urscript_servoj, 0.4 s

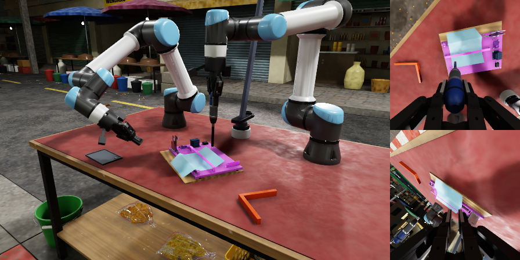R joints -3 32 89 81 51 -9, 594 -165 120, -46 65 -61, -31 -76 -58, 13. L joints 25 -1 100 100 90 -17, 443 96 287, 1 -1 -100, -66 -75 0, 29. Camera 1262 601 482, -77 -56 -31, -58 81 0
servoj([-0.0564, 0.5508, 1.5452, 1.4097, 0.8969, -0.1602]) # right
rq_move(216) # right
servoj([0.4296, -0.0194, 1.7517, 1.7493, 1.5680, -0.2924]) # left
rq_move(168) # left

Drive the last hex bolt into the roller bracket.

servoj([-0.0628, 0.4938, 1.5826, 1.5178, 1.0319, -0.5785]) # right
servoj([0.3560, -0.1438, 1.9734, 1.8453, 1.5741, -0.3005]) # left
rq_move(255) # left
